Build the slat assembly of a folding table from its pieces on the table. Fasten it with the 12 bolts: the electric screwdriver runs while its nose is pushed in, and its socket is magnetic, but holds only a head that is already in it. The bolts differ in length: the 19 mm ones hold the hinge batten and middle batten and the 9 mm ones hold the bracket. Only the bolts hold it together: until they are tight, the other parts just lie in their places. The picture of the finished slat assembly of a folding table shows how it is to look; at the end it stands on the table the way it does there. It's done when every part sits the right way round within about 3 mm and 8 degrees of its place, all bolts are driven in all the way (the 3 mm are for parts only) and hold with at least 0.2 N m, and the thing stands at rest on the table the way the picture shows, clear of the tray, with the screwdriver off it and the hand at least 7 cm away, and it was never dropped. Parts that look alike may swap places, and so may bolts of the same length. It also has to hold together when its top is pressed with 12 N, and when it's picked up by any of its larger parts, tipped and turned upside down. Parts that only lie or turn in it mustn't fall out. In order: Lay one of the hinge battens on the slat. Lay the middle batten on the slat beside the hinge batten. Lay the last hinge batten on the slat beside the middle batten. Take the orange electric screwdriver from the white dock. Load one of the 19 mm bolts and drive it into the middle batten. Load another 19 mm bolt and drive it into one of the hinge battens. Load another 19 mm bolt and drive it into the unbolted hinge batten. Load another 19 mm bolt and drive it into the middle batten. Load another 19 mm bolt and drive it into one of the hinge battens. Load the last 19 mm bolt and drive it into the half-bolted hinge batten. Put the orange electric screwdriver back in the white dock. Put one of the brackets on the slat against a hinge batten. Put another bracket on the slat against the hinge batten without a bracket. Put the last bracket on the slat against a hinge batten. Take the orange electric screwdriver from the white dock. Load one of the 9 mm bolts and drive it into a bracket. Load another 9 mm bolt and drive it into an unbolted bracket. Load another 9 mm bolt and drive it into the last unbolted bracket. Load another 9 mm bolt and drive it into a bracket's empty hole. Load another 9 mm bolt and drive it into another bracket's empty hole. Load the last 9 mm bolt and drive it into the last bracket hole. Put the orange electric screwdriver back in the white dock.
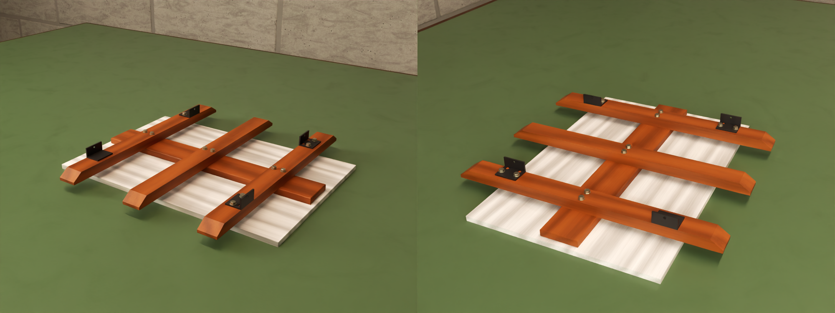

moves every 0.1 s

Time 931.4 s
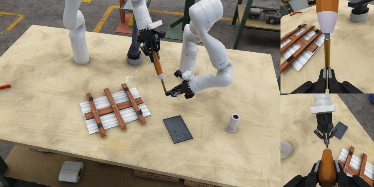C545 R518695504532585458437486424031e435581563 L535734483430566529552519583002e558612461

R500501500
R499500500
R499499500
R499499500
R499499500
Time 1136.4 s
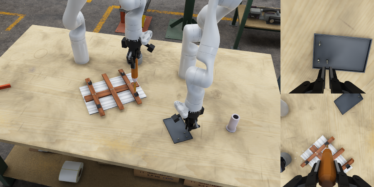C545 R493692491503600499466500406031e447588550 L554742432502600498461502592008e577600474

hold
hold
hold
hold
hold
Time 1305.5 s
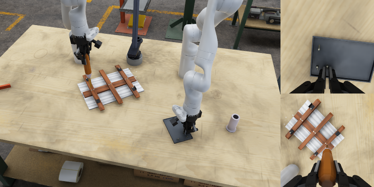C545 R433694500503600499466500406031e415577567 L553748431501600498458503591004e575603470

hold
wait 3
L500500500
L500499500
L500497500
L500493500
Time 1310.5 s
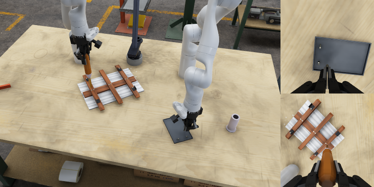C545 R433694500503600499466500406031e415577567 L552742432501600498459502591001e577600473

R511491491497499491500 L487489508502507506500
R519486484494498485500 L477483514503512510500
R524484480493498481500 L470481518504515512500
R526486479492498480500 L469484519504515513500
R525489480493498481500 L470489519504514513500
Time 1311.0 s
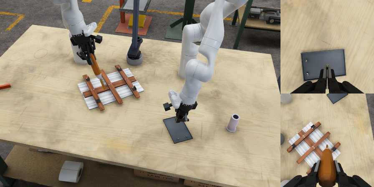C545 R444688492530595490469499405031e412577568 L540733439485599505480492598001e587598477

R524492481493498482500 L471492518503512513500
R523496482493498484500e500501488 L472493518502511512500
R522500484493498485500 L474495517501511511500
R522501485494498485500e499502482 L473495516501511511500
R522505485495499486500 L470496519501512512500
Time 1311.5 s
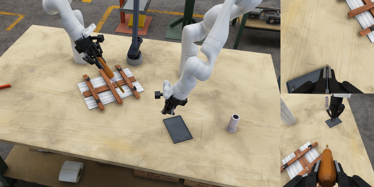C545 R456686482556580481473496404031e412578561 L526730449467593513504488599001e596603475

R524507485495499487500e498504473 L465495521500513514500
R523510488495499489500 L463495523499513516500
R518510491497500493500e497505478 L463494521499513516500
R512510495499500496500 L467495519499512515500
R507506497 L475496513499508511500
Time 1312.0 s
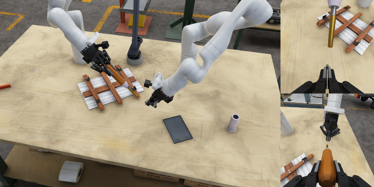C545 R466692476568569477473494404031e412580549 L507726460448582522530494595001e605614468

R504503500 L486498508500504507500
L494499504500502503500
hold
R500499500 L500500500
L501499500
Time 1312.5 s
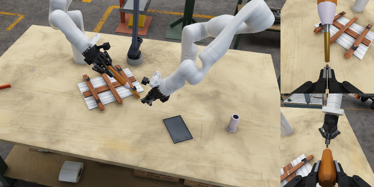C545 R467693476569569477473494404031e412580548 L503726463444579524534496594001e607617465

L500500500
L500499499
hold
hold
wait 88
R501499500
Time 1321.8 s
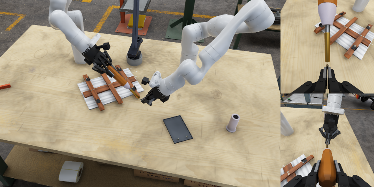C545 R467693476569569477473494404031e412580548 L503726462444579524534496594001e607617466

R502500499
R503501499
R503502499
R503502499
R503502499
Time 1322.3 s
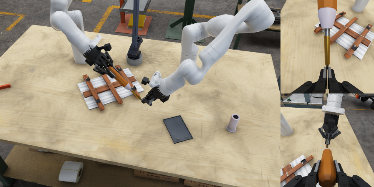C545 R469694475569569477473495404031e413581547 L503726462444579524534496594001e607617466

R503501500 L500500500500500500507
R504502500
R504502499
R504503499
R505503500 L498499501
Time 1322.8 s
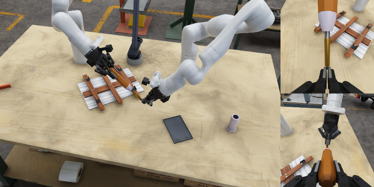C545 R470695475568569477473494404031e413581546 L504726462444579524534496594002e607617466

R505503500
R504502500
hold
R501500500
hold
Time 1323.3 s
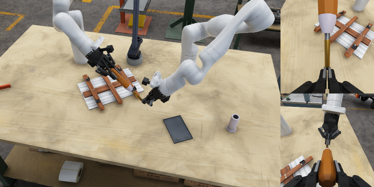C545 R471695475568569476473494404031e414581545 L504726462444580524534496594002e607617466

R500499500
R499499500
R499499500
R500499500
hold
hold
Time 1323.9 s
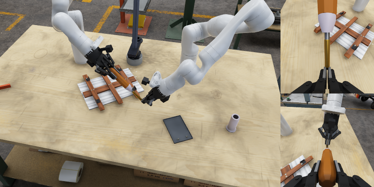C545 R470695475568569477473494404031e413581546 L504726462444579524534496594002e607617466

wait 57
R500499500
L499500501500500500514
R499498500 L499500501500500500503
R499498500
hold
R499498500 L501500499
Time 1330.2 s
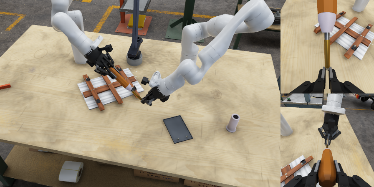C545 R470695475569569477473494404031e413581546 L503726463444579524534496594008e606617465

L502498499
R499498500 L506494496
R498498500 L513488493500498498500
R494495502500500500500 L521485487501495495500
R489490506500500501500 L528485482502493491500
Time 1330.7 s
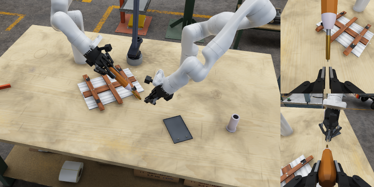C545 R468694475568569477473495404031e413581547 L509721460446581522531494595008e608613471

R483486511501500504500 L535490477502490488500
R478484517503500508500 L538496476501488485500
R475484521503500510500 L539501475501487484500
R475486524503500511500 L535504476501487485500
R475489526504500512500 L532507478500487487500
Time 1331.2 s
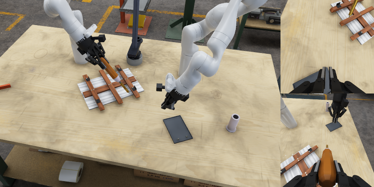C545 R457686485557579480474495404031e409577564 L528720447464592514507487599008e601601480

R474490526505500513500 L531508478499488487500
R473491528505499513500 L532510477498487486500
R473492530504499513500 L533512477498486486500
R470493533505500515500 L534518476497485486500
R467493535506500517500 L535523476496484485500
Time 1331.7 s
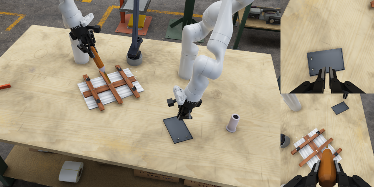C545 R442682501535593488475497403031e404577581 L545726434484599505478491597008e592598480

R466498537506500518500 L529526480496485486500
R468504537506500518500 L522527484496488488500
R473513532505500516500 L513526490497492492500
R480518523504499512500 L506522496498496496500
R488520515504499508500 L501515499498499498500
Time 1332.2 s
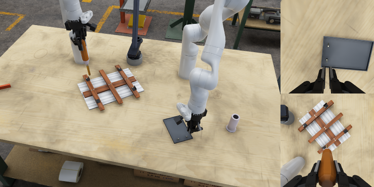C545 R428685517508600496475498403031e401577589 L555739426500600499460501591008e582602472

R494518508502500504500 L500510501
R498512503 L500505500
R500506501
R500502499
hold
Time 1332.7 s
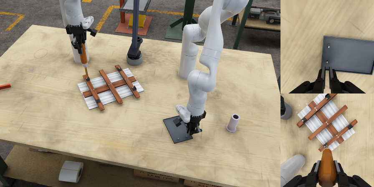C545 R426692520503600498475499403031e402577586 L555742426501600498459502591008e581603471

R500499500500500501500
hold
hold
hold
hold
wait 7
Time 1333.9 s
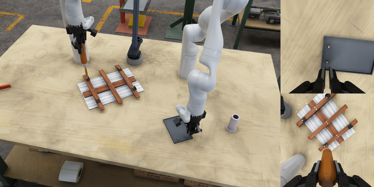C545 R426692520502600498475499403031e402577586 L555742426501600498459503591008e581602471

hold
hold
hold
hold
hold
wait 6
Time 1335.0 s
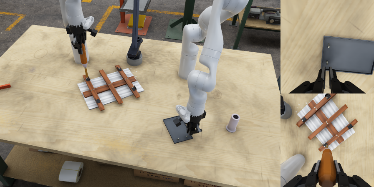C545 R426692520502600498475499403031e402577586 L555742426501600498459502591008e581602471

hold
hold
hold
hold
hold
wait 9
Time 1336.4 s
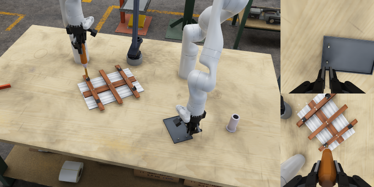C545 R426692520502600498475499403031e402577586 L555742426501600498459502591008e581602471

hold
hold
hold
hold
hold
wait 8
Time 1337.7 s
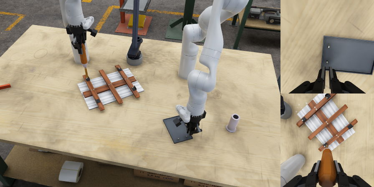C545 R426692520502600498475499403031e402577586 L555742426501600498459502591008e581602471

hold
hold
hold
hold
hold
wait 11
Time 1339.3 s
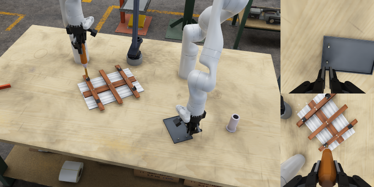C545 R426692520502600498475499403031e402577586 L555742426501600498459502591008e581602471

hold
hold
hold
hold
hold
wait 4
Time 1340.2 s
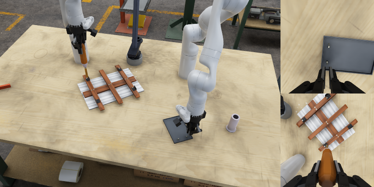C545 R426692520502600498475499403031e402577586 L555742426501600498459502591008e581602471

hold
hold
hold
hold
hold
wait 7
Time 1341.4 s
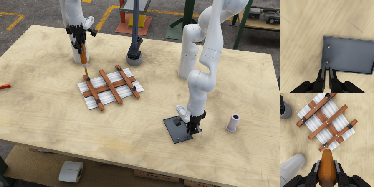C545 R426692520502600498475499403031e402577586 L555742426501600498459502591008e581602471

hold
hold
hold
hold
hold
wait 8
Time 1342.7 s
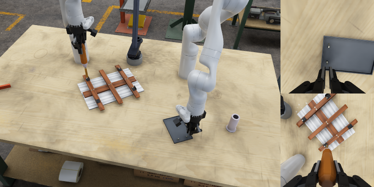C545 R426692520502600498475499403031e402577586 L555742426501600498459502591008e581602471

hold
hold
hold
hold
hold
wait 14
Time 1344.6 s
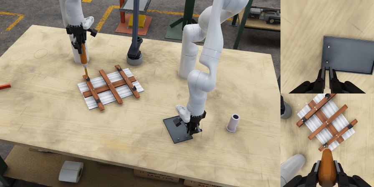C545 R426692520502600498475499403031e402577586 L555742426501600498459502591008e581602471

hold
hold
hold
hold
hold
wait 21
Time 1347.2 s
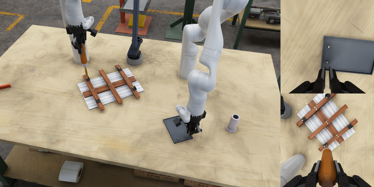C545 R426692520502600498475499403031e402577586 L555742426501600498459502591008e581602471

hold
hold
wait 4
L500501500501498499503
R500501500 L500502500502496497503
R500503500 L499503501503493494503
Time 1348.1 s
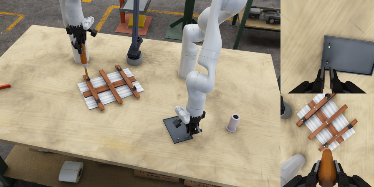C545 R426693520502600498475499403031e402577586 L555743426504600500456502590011e579603470

R499505500 L500505501505489491497
R499506499 L500507502506488489500
R500506500 L500508501506489490500
R500505500 L499506500504492493500
R500503500 L500505500
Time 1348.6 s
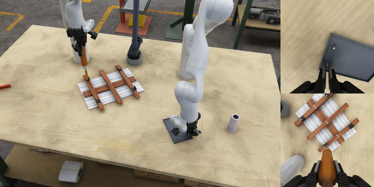C545 R425696519502600498475499403031e403577584 L555746426518598511440502580005e566608464

R500502500 L499503500
R500502500 L499502501
R500502500 L497501501
R500501500 L496500501
R500501500 L496500500
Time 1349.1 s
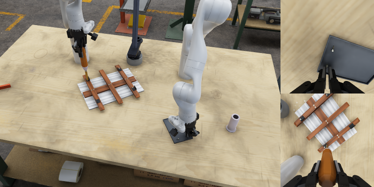C545 R425698520502600498475499403031e403577583 L554747427519598511440503580005e565609463

L497500500
L497501500499500501500
L498501501497500504500
L499501501495500507500
L501502501493500510500
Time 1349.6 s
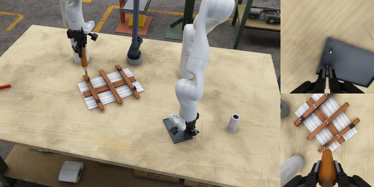C545 R425698520502600498475499403031e404577583 L553747427514599507440503580005e567607465

L501502501493500510500
L501501500494500507500
L500501500497500505500
L500500500499500502500
L501500500
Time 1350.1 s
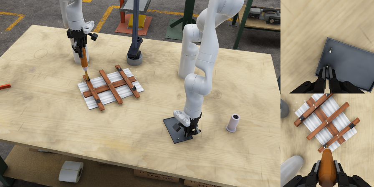C545 R425698520502600498475499403031e404577583 L553748427502600498440502580005e576604468

hold
hold
hold
hold
hold
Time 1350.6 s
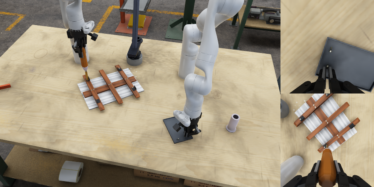C545 R425698520502600498475499403031e404577583 L554748427502600498440502580005e576604468

hold
hold
hold
hold
hold
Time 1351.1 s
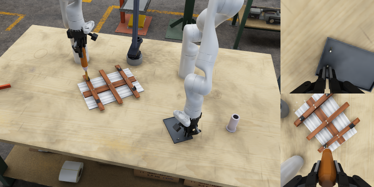C545 R425698520502600498475499403031e404577583 L554748427502600498440502580005e575604468

hold
hold
hold
hold
hold
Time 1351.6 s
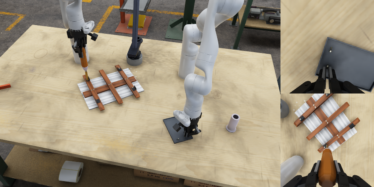C545 R425698520502600498475499403031e404577583 L554748427502600498440502580005e575604468

hold
hold
hold
hold
hold
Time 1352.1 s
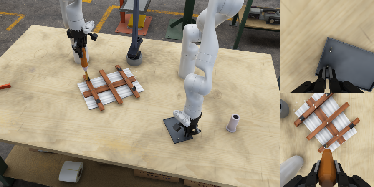C545 R425698520502600498475499403031e404577583 L554748427502600498440502580005e575604468

hold
hold
hold
hold
hold
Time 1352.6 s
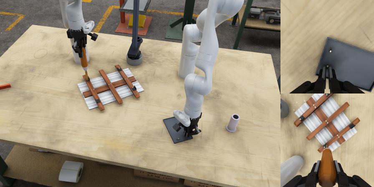C545 R425698520502600498475499403031e404577583 L554748427502600498440502580005e575604468

hold
hold
hold
hold
hold
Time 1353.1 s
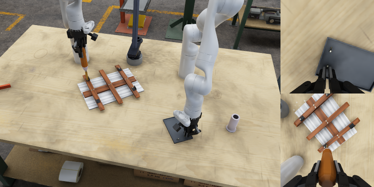C545 R425698520502600498475499403031e404577583 L554748427502600498440502580005e575604468

hold
hold
hold
hold
hold
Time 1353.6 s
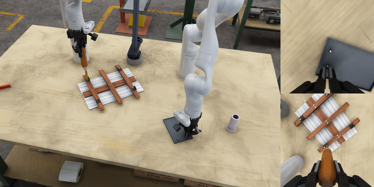C545 R425698520502600498475499403031e404577583 L554748427502600498440502580005e575604468

hold
hold
hold
hold
hold
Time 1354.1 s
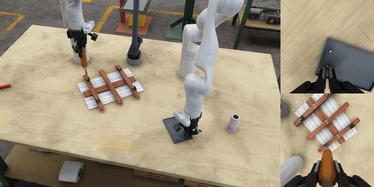C545 R425698520502600498475499403031e404577583 L554748427502600498440502580005e575604468

hold
R500500500
hold
R500502501 L499501500
R500503501 L499501499
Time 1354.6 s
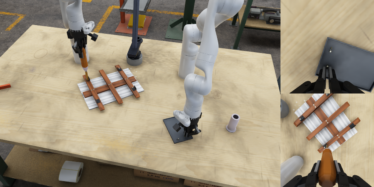C545 R425699520502600498475499403031e404577582 L553748427502600498440503580005e575604468

R500503501
R500504501 L499501499
hold
R499503501
L500501500500500500495
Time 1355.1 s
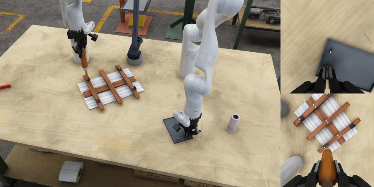C545 R425699520503600498476499403031e404577583 L553748427502600499440502580005e575605468

L500498500
hold
L500501499
L500503500
hold
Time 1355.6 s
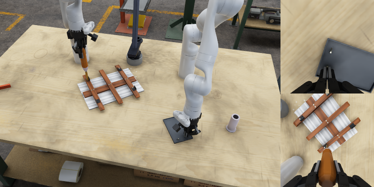C545 R425699520503600498475499403031e404577583 L553748427502600498440502580002e575605468

R500503501
L500499501
L500496501
L498489501500501501500
L496482502500502501500
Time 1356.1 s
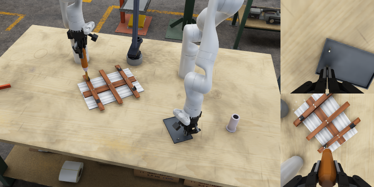C545 R425699520503600498475499403031e404577583 L553744427501600498441502581002e576603469

R499503500 L490475508502506502500
L483471515503510502500
L476471522504513503500
R500503501 L470475528505515505500
L465479532505516506500
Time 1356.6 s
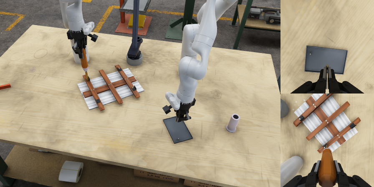C545 R425700520503600498475499403031e404577582 L543731437497600503457496590002e578596479

L463483534505517506500
L462487536505517506500
L462489536504517506500
L461491536503517507500
L460492537504516507500e499502497
